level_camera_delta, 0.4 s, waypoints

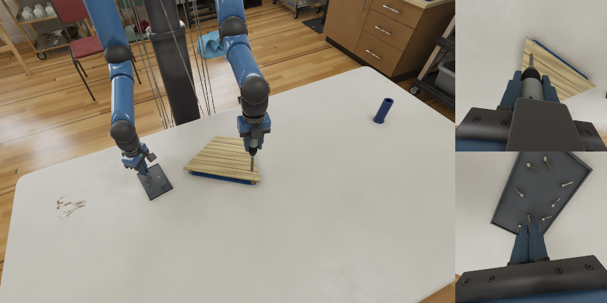R -376 797 587, 0 100 0, -28 0 -96, 5. L 49 639 562, 0 100 0, -99 0 -17, 33. Base. Camera 832, -4 76 64, 100 6 0

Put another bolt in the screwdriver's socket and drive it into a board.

R503506500500500500502 L499506499500500500467 B500500500
